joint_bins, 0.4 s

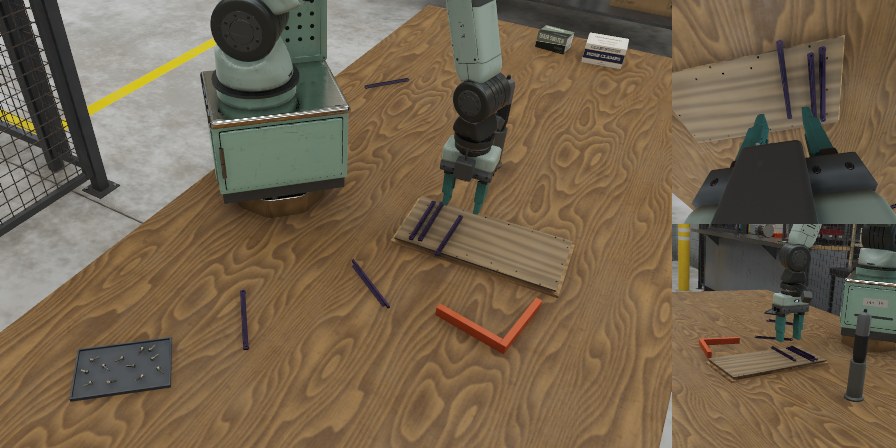R joints -66 47 -11 118 27 18 73, 225 318 82, 0 0 -100, -65 -76 0, 50. Camera 1068 -148 809, -74 19 -65, 24 97 1

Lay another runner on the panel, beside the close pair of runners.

137 138 135 128 133 117 126 48
